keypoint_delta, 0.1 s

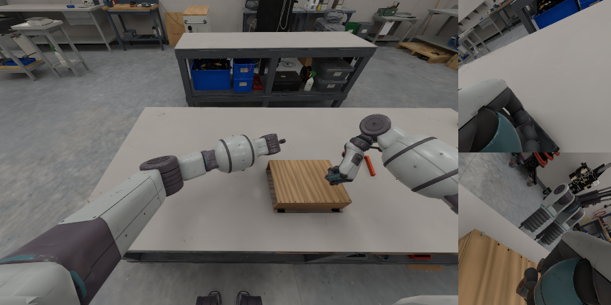R 412 576 340, -38 91 16, -41 -1 -91, 0, tips 47 77 128, 30 53 81, 7 50 80. L 125 707 572, -3 100 4, 56 5 -83, 0, tips 25 -49 132, 28 -67 134, 9 -54 83. Base. Head 0 50. Camera 708, 0 77 64, 100 0 0

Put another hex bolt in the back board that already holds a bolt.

R500500500t500503498i500499500m500500500 L500501500503500496498500503t500498500i500502500m500500497
